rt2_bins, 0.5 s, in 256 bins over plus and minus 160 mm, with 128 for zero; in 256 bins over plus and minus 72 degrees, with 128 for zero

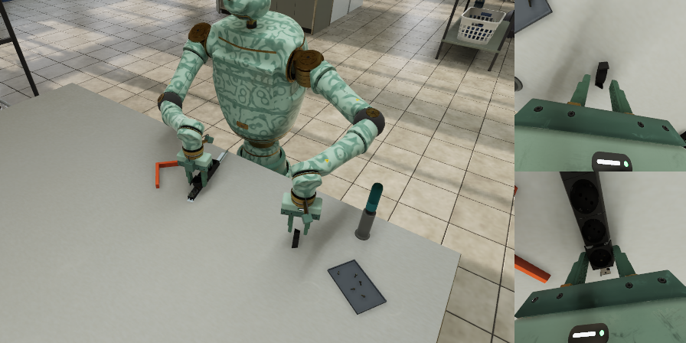R 495 46 40, -1 2 -100, -25 97 2, 45. L 505 459 65, 1 0 -100, 38 -92 0, 36. Base. Camera 1176 735 866, -65 -42 -63, -56 83 3

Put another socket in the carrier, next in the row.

0 129 128 125 128 128 128 174 128 128 128 128 128 128 172 128 128 128
